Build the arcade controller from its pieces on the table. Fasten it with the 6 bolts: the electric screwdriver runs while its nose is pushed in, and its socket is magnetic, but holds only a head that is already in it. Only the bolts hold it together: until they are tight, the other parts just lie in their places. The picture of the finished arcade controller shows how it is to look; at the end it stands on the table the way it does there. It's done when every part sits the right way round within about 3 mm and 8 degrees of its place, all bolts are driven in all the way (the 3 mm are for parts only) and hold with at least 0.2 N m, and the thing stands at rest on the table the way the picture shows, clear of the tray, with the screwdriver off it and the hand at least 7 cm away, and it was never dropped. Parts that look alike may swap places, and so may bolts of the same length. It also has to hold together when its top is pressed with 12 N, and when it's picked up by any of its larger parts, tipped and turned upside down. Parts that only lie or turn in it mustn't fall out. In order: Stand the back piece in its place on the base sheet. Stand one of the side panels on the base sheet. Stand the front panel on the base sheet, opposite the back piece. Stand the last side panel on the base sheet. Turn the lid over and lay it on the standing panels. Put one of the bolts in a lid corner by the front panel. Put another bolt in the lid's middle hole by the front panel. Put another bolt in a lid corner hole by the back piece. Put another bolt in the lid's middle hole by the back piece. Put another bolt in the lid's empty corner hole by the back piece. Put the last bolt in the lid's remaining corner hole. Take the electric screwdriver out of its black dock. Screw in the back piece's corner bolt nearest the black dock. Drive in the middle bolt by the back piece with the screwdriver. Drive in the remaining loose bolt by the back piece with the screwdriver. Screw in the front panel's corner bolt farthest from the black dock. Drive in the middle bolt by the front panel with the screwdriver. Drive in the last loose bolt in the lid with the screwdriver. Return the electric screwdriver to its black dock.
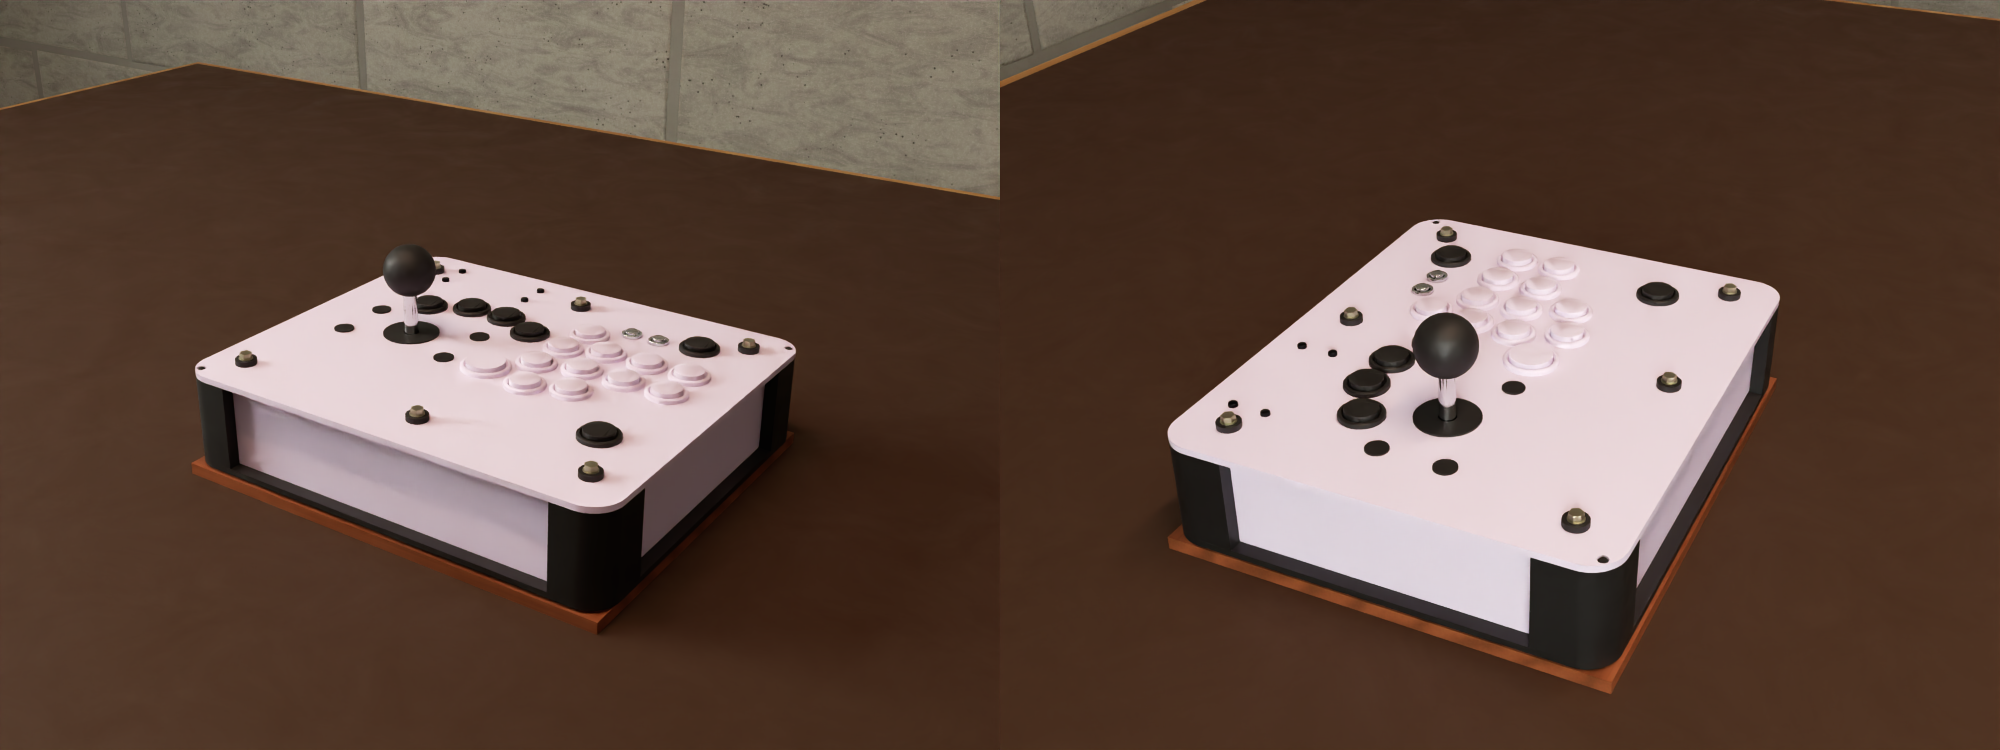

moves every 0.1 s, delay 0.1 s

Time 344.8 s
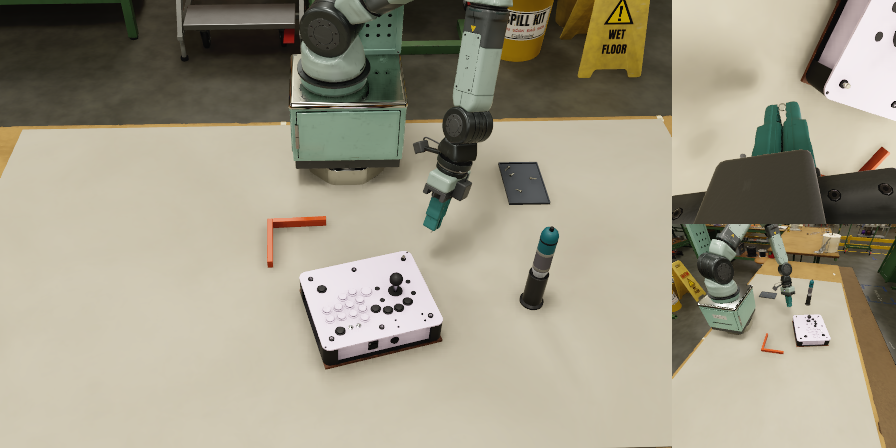C545 R544769522479595477438469428006e559640572

R457496477491525484500
R457497477491525484500
R454498477491526483500
R455499479491524484500e427496464
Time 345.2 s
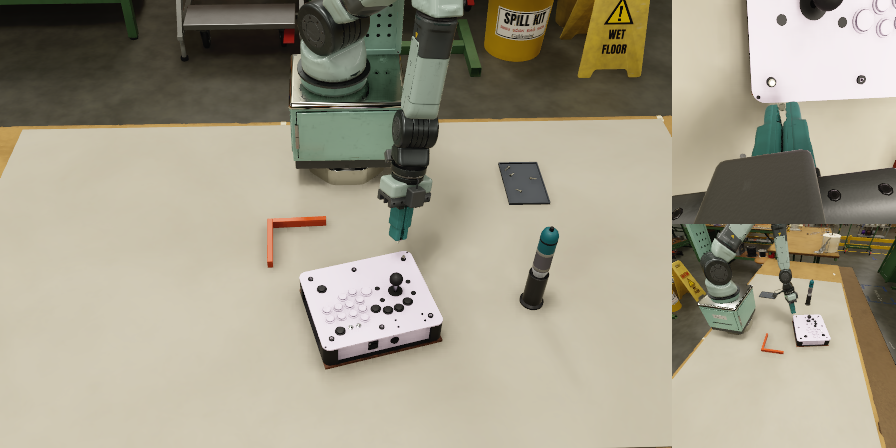C545 R524767511493595470409481463006e527632548

R458501481492522486500
R467503485493518489500
R476505489495513492500
R486506493497507495500
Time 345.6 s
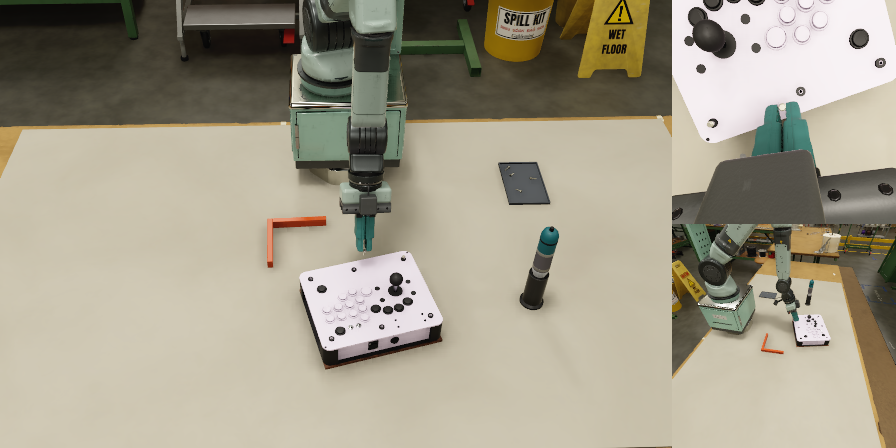C545 R510768505500592461401496491006e509633541

R493506496
R498505499
hold
R500501500500501500500
